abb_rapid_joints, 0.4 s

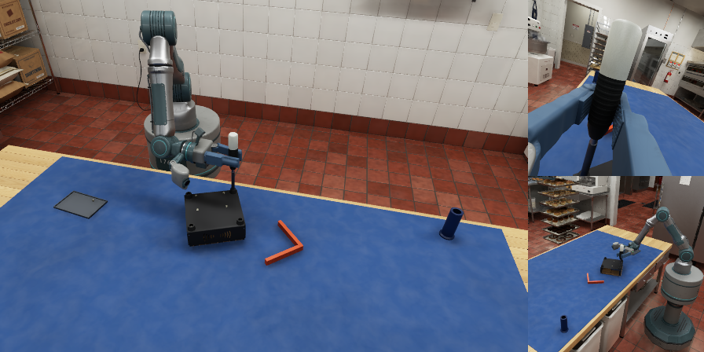R joints -20 34 120 112 80 23, 479 402 209, 7 100 -1, 100 -7 0, 26. Torso joints 56. Base. Camera 1429 695 884, -79 -17 -59, -23 97 3
MoveAbsJ [-19.6,34.3,120.5,112.2,80.2,23.1], vmax, fine, tool0;
g_MoveTo 26.1;
Set_torso [56.0];
Set_base [0.0,0.0,0.0];

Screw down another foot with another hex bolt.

MoveAbsJ [-19.7,34.3,120.2,112.2,79.9,23.6], vmax, fine, tool0;
g_MoveTo 0.0;
Set_base [-0.1,-0.1,0.0];
